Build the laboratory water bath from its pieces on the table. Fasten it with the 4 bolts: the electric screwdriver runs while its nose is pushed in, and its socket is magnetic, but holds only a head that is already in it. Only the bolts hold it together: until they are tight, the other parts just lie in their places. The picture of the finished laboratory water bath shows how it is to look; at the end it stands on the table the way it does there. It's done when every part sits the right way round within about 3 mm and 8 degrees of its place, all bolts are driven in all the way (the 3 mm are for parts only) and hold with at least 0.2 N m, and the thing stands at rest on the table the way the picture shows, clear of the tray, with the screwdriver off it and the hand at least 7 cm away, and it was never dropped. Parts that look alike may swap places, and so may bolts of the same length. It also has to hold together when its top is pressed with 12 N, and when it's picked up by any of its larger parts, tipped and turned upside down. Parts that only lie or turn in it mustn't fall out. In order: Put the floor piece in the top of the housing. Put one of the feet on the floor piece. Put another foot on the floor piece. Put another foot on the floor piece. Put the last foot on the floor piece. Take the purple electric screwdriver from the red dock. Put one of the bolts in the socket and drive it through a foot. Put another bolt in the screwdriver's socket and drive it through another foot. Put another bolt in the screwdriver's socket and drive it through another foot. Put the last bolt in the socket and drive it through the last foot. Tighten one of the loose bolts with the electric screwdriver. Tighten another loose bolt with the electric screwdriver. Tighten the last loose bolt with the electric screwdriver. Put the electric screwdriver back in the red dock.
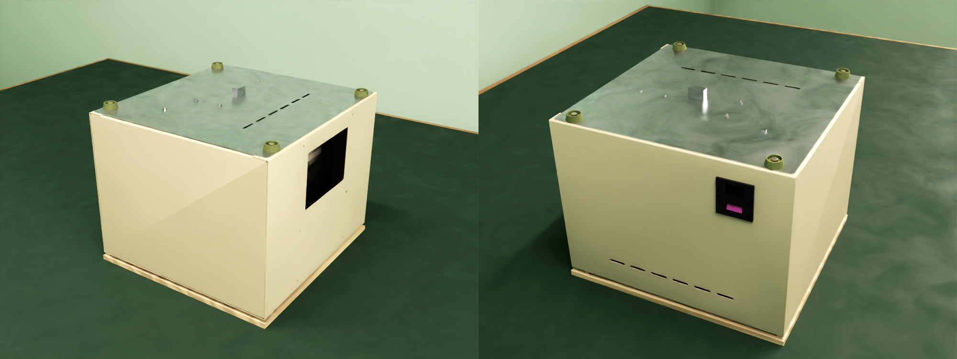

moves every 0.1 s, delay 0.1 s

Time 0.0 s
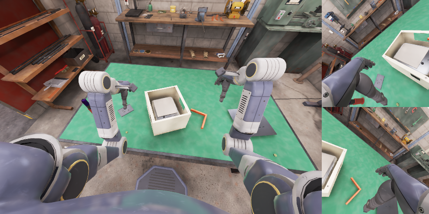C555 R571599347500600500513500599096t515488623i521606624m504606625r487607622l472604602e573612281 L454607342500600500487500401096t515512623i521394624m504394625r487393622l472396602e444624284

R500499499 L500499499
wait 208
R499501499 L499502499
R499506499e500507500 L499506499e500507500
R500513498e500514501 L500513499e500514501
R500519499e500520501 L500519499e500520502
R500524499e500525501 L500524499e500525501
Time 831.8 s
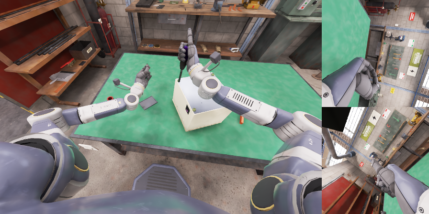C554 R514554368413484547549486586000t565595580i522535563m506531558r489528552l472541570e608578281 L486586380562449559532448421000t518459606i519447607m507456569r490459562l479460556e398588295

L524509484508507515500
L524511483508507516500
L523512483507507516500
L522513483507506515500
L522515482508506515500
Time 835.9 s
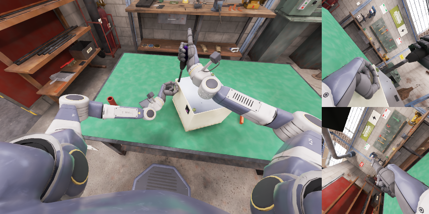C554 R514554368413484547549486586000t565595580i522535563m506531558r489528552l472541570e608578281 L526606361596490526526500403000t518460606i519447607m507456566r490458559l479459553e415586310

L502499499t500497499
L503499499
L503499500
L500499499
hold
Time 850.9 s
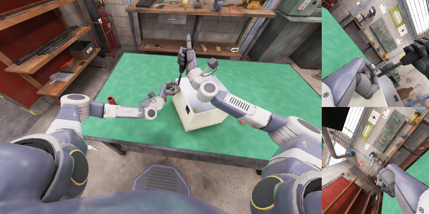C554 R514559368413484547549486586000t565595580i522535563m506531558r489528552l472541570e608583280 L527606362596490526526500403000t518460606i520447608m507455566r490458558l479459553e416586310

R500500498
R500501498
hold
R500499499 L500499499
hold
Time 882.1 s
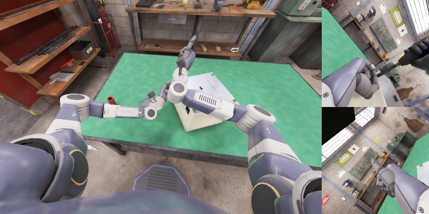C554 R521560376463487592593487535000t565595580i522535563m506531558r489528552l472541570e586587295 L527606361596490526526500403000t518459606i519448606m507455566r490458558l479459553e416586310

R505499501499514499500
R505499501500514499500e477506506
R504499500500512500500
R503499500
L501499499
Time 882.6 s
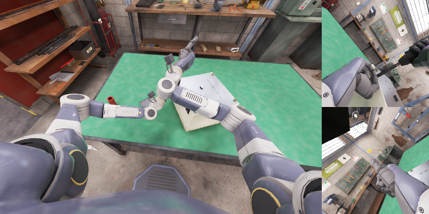C554 R524560377486489598598486512000t565595580i522535563m506531558r489528552l472541570e574591298 L527605361596490526526500403000t517459606i519448606m507455566r490458558l479459553e416586310

hold
hold
hold
hold
hold
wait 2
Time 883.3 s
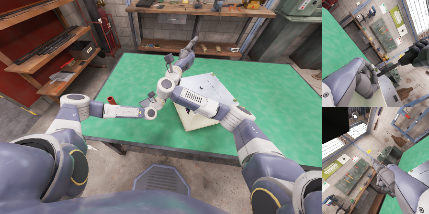C554 R525560377486489598598486512000t565595580i522535563m506531558r489528552l472541570e573591299 L527605361596490526526500403000t517459606i519448606m507455566r490458558l479459553e416586310

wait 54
R501500498
hold
hold
R501500499
hold
R501498499
R501496499
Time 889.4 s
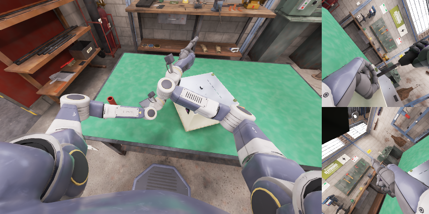C554 R525560377486489598598487512000t565595580i522535563m506531558r489528552l472541570e573591298 L527606361596490526526500403000t517459606i519448606m507455566r490458558l479459553e416586310

R500494499e496504499
R500492499
R500492499e495504499
R501491498
R501493498
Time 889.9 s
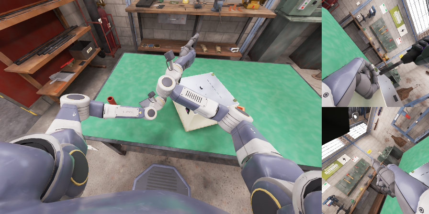C554 R525558377486489598598486512000t565595580i522535563m506531558r489528552l472541570e572593298 L527605361596490526526500403000t517459606i519448606m507455566r490458558l479459553e416586310

R501493499
R500495499
hold
hold
hold
hold
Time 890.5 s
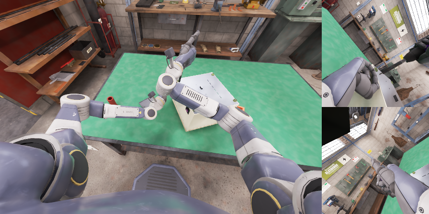C554 R525556377486488598598486512000t565595580i522535563m506531558r489528552l472541570e571592298 L527606361596490526526500403000t517459606i519448606m507455566r490458558l479459553e416586310

hold
hold
hold
hold
hold
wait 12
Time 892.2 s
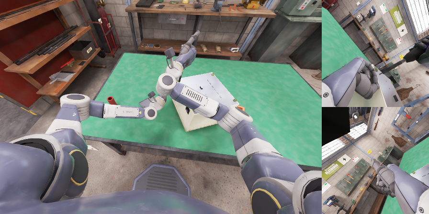C554 R525556377486488598598486512000t565595580i522535563m506531558r489528552l472541570e571592298 L527606361596490526526500403000t517459606i519448606m507455566r490458558l479459553e416586310

hold
hold
hold
hold
hold
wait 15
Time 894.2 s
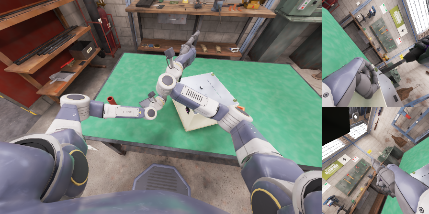C554 R525556377486488598598486512000t565595580i522535563m506531558r489528552l472541570e571592298 L527606361596490526526500403000t517459606i519448606m507455566r490458558l479459553e416586310

hold
hold
hold
hold
hold
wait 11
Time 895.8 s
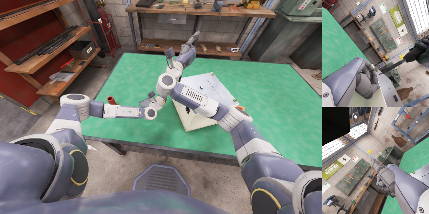C554 R525556377486488598598486512000t565595580i522535563m506531558r489528552l472541570e571592298 L527606361596490526526500403000t517459606i519448606m507455566r490458558l479459553e416586310

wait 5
Lt501499499i500501500m500500501r500500501
Lt500504500i499496501m500501503r500501504l500500502
Lt500508502i499491501m500500505l501503504
Lt500509502i499491501m499501507l501502504
Lt500506501r500500502l500501503
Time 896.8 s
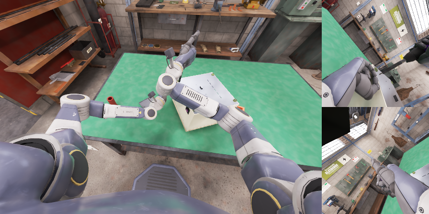C554 R525556377486488598598486512000t565595580i522535563m506531558r489528552l472541570e571592298 L527606361596490526526500403000t518462606i519444607m507456568r490459561l479460555e416586310

Lt500504500r500500502l500500502
Lt500503500m500500501r500500502l500500502
Lr500500502
Lr500500502
hold
hold
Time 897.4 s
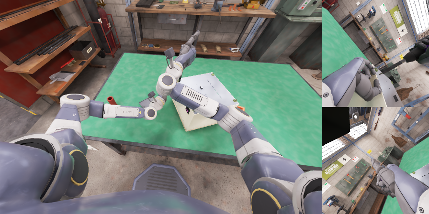C554 R525556377486488598598486512000t565595580i522535563m506531558r489528552l472541570e571592298 L527606361596490526526500403007t518469606i518438608m506457574r490459565l479461559e416586310

hold
hold
Lt499500500
hold
hold
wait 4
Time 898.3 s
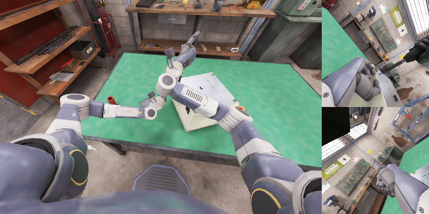C554 R525556377486488598598486512000t565595580i522535563m506531558r489528552l472541570e572592298 L527605361596490526526500403006t517469606i518438608m506457574r490459566l479461559e416586310

hold
hold
hold
Lt500499500
hold
hold
Lt500500501
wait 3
Lt501500500
hold
hold
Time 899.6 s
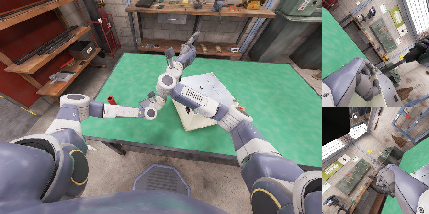C554 R525556377486488598598486512000t565595580i522535563m506531558r489528552l472541570e572592298 L527606361596490526526500403006t517468607i518438608m506457574r490459566l479461559e416586310

hold
R500495498 L497498499
R501488498500498500500 L489497498499499498500
R502484495500494500500 L481495500497498495500
R503485488499490500500 L477492506494496492500t499500500
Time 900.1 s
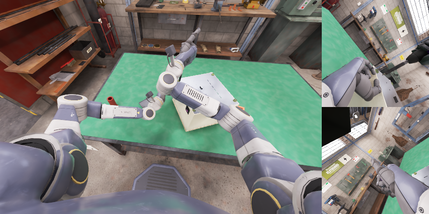C554 R525553377484488598598486515000t565595580i522535563m506531558r489528552l472541570e572592299 L523605361596488527527498404006t518468607i518438608m506457574r490459566l479461559e414586309

R504488480499486499500 L476489511492495489500
R505493472500484499500 L476488514491494487500
R504497467501483499500e533512476 L477487515491494486500
R503498466501482499500 L478486515491493485500
R502499466500482499500 L478487514491493485500
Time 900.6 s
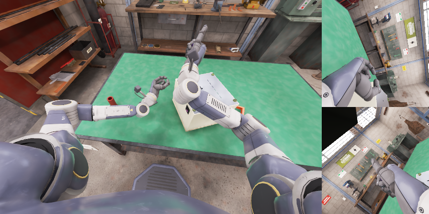C554 R525549364457488590590485541000t565595580i522535563m506531558r489528552l472541570e585596290 L510598369588472540533476409006t517468607i518438608m506457574r490459566l479461559e407587304

R503499466500483500500e531507468 L478489514491494486500
R503498466500483499500 L478490514491494486500
R502498465500482499500 L477490513491494485500
R501499466500483499500e531498462 L478491512492494486500
R501498469501485499500e542472469 L480492510493494488500
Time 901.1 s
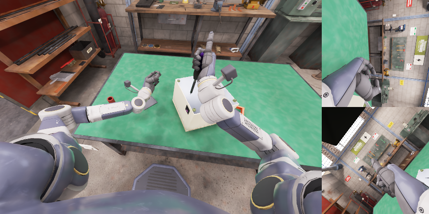C554 R525549345430488571572484568000t565595580i522535563m506531558r489528552l472541570e601601272 L497592378572458555533451420006t517468607i518438608m506457574r490459566l479461559e403589299

R501499473501486499500e548450473 L482493508494495489500
R503502473500486499500e542452465 L481494508494495487500
R503502470499484499500e532462454 L479493509493494486500
R502505473500485499500e521477453 L479493509492494485500
R502510479500488499500e510492459 L479494508492494485500
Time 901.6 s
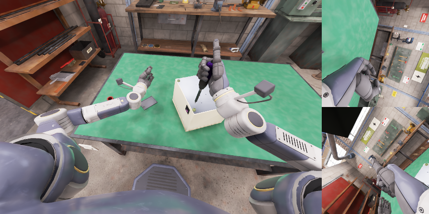C554 R526549328414488549550483585000t565595580i522535563m506531558r489528552l472541570e621583252 L486589384554451568527433431006t517468607i518438608m506457574r490459566l479461559e401591296

R501513488500492499500e503503471 L478495508492493485500
R500513495500495499500e499507484 L478496509493493485500
R499509499e499505493 L479497508493494484500
Re500500499 L480497506493494484500
L481496504493493485500
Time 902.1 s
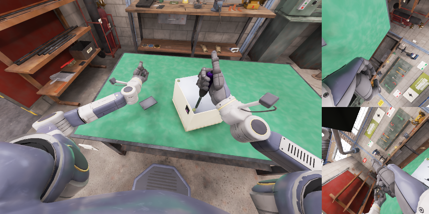C554 R526555324409488539541483590000t565595580i522535563m506531558r489528552l472541570e623584238 L473587390530450581512418444006t517468607i518438608m506457574r490459566l479461559e400593293

L482497503493493485500
L483498503493493484500
L483499504494494484500
L484499503494494485500
L485499501494493485500
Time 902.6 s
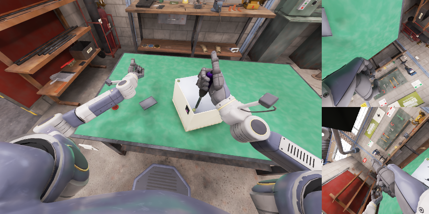C554 R526555324409488539541483590000t565595580i522535563m506531558r489528552l472541570e623584238 L462586393506456589493411456006t517468607i518438608m506457574r490459566l479461559e400595292

L487499500494493484500
L487500500493493484500
L487500500493493484500
L488501499494493485500
L489502498494493485500
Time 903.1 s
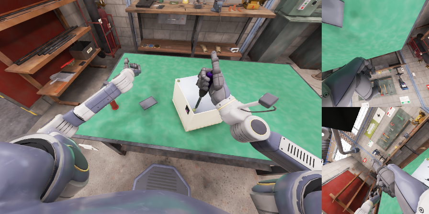C554 R526555324409488539541483590000t565595580i522535563m506531558r489528552l472541570e623584238 L454587394482470594471411465006t517468607i518438608m506457574r490459566l479461559e401597292

L490502496494493484500
L491502496494493484500
L492502496494493485500
L493502495494493485500
L494501495494493484500
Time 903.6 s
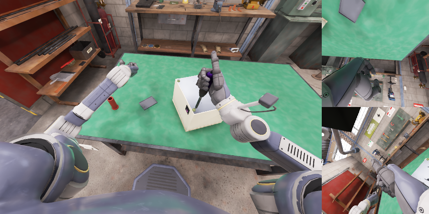C554 R526555324409488539541483590000t565595580i522535563m506531558r489528552l472541570e623584238 L449590392463489592450418470006t517468607i518438608m506457574r490459566l479461559e403599292

L495501495494492484500
L497501494493492485500
L499502493493493485500
L499501492494493485500
L501501491494492485500
